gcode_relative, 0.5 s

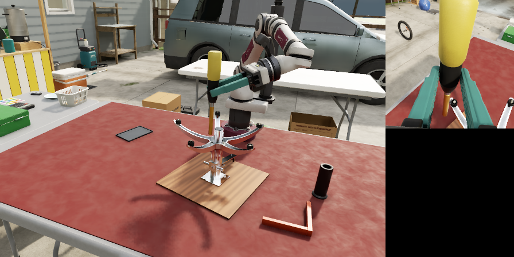R 546 22 362, 48 -80 -34, -86 -52 0, 29. Camera 1217 218 557, -86 -32 -40, -36 93 3

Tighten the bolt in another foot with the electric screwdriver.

G91 G1 X17.3 Y-35.6 Z-13.1 A0.2 B-0.1 C-3.3 S0.0
